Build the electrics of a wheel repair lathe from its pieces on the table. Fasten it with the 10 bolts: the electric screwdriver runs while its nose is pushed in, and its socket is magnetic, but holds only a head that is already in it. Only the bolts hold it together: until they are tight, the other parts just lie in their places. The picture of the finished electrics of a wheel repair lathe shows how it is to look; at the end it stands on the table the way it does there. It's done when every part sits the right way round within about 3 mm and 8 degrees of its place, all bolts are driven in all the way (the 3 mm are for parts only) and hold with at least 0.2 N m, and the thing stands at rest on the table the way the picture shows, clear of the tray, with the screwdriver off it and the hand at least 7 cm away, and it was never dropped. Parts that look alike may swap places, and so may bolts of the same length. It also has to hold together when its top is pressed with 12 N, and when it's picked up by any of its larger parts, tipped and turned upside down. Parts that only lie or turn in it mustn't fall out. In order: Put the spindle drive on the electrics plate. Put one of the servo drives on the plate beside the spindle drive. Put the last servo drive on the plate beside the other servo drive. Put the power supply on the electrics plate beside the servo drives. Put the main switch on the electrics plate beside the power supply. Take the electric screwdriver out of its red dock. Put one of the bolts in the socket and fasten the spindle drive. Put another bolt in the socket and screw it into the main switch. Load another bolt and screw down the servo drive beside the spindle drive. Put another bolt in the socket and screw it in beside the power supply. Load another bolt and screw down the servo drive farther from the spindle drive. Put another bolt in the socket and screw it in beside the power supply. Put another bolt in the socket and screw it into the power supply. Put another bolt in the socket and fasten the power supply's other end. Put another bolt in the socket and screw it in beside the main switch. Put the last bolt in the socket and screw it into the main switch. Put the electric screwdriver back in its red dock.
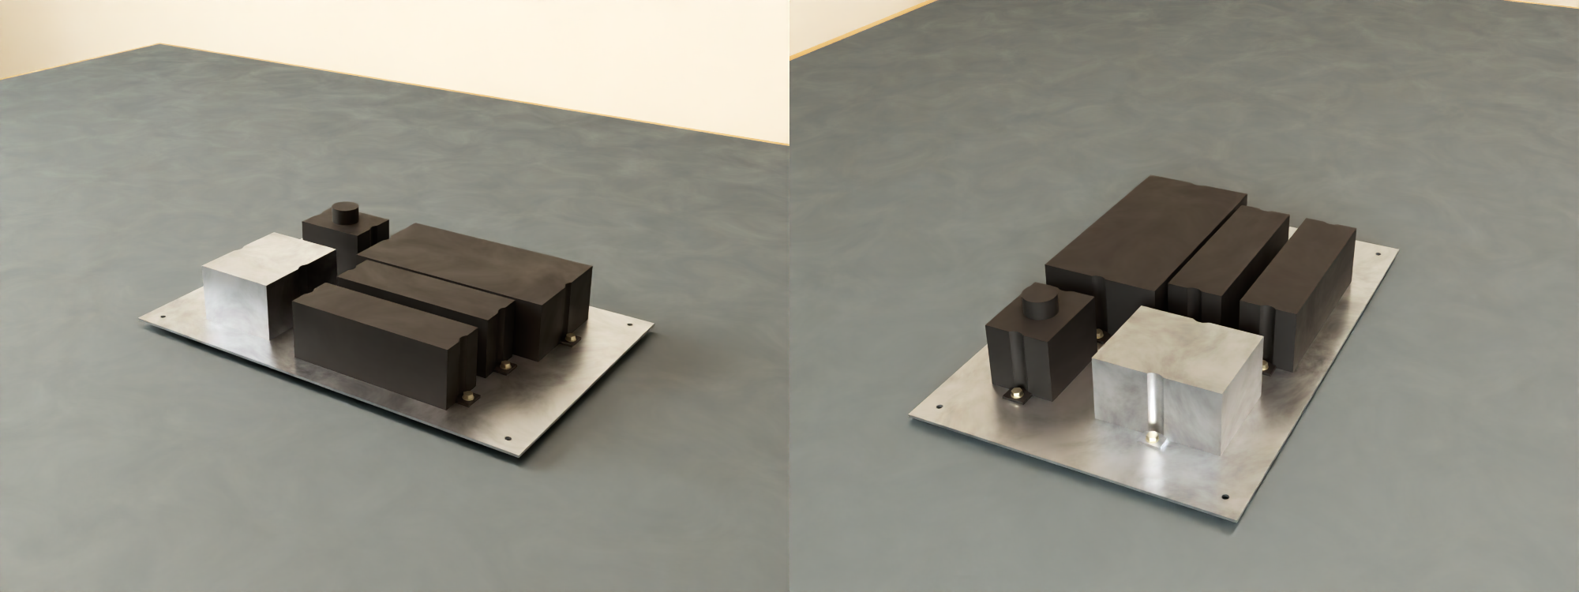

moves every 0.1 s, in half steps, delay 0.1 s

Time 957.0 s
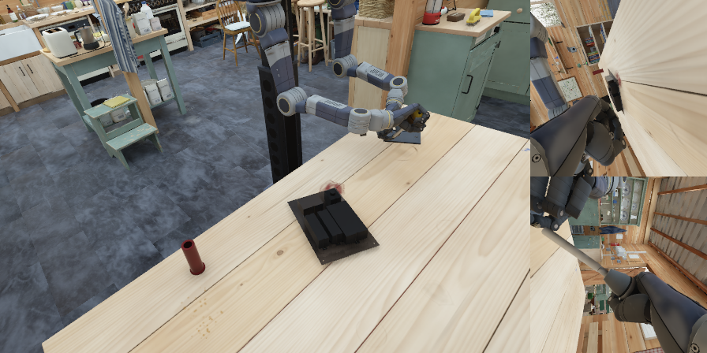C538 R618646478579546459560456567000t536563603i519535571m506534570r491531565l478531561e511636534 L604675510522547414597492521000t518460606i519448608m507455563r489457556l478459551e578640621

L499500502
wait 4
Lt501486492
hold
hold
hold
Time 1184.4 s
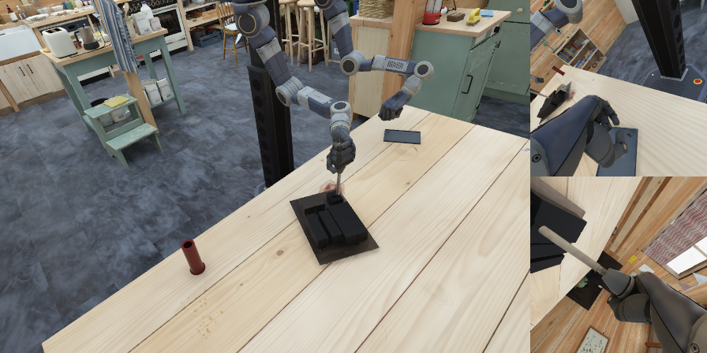C538 R529641434425509435566508425000t536563603i520535570m506534570r491531564l478533559e510635554 L618685562500600499597500523003t518466607i518440608m506456574r490460566l478461560e584634610

hold
hold
hold
hold
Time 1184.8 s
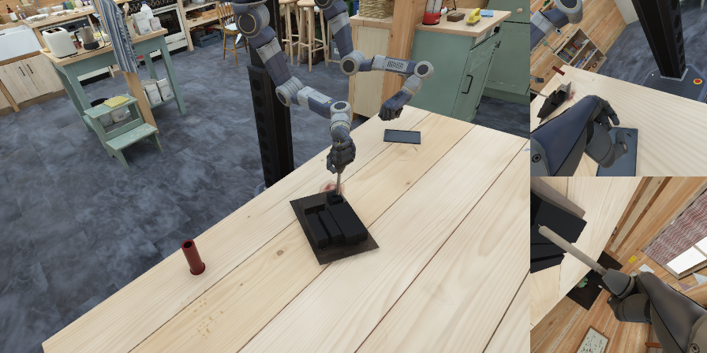C538 R529641434425509435566508425000t536563603i520535570m506534570r491531564l477533559e510635554 L618685562500600499597500523003t518466607i518440608m506456574r490460566l478461560e584634610

hold
hold
hold
hold
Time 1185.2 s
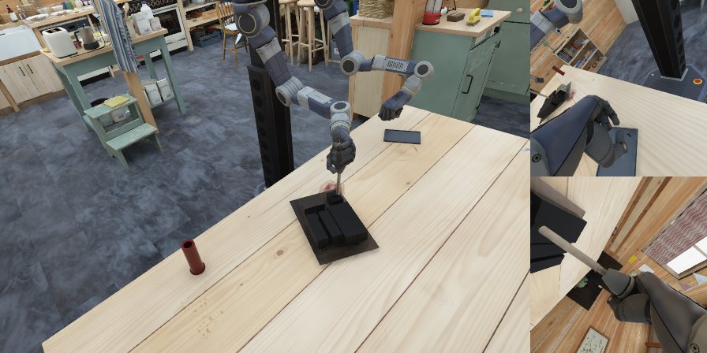C538 R529641434425509435566508425000t536563603i520535570m506534570r491531564l477533559e510635554 L618685562500600499597500523003t518466607i518440608m506456574r490460566l478461560e584634610

hold
hold
hold
hold
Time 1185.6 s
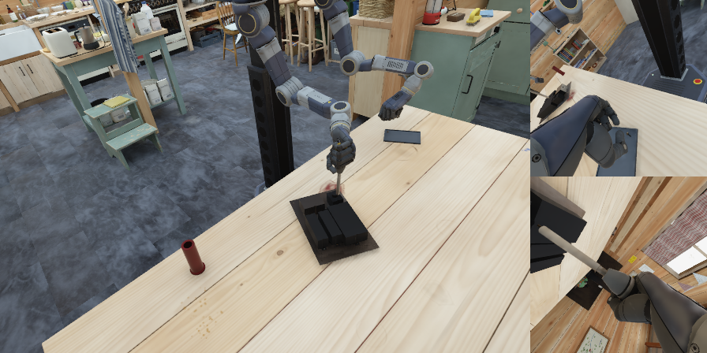C538 R529641434425509435566508425000t536563603i520535570m506534570r491531564l477533559e510635554 L618685562500600499597500523003t518466607i518440608m506456574r490460566l478461560e584634610

hold
hold
hold
hold
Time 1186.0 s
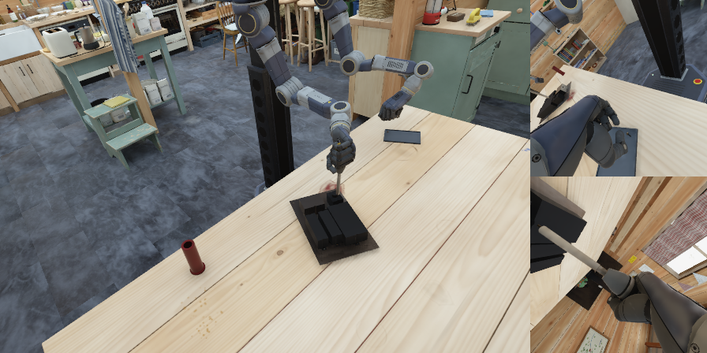C538 R529641434425509435566508425000t536563603i520535570m506534570r491531564l477533559e510635554 L617685562500600499597500523003t518466607i518440608m506456574r490460566l478461560e584634610

Rm499510491
hold
hold
hold
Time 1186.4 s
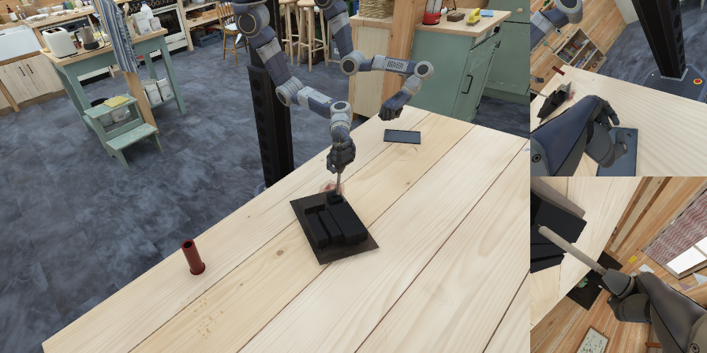C538 R529641434425509435566508425000t536563603i520535570m505534570r491531564l477533559e510635554 L618685562500600499597500523003t518466607i518440608m506456574r490460566l478461560e584634610

hold
Rm500510490
hold
hold
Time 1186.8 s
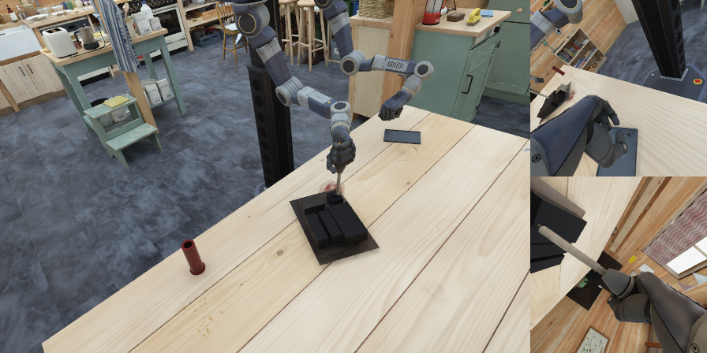C538 R529641434425509435566508425000t536563603i520535570m505534570r491531564l477533559e510635554 L617685562500600499597500523003t518466607i518440608m506456574r490460566l478461560e584634610

hold
hold
Rr499509483l502509494
hold
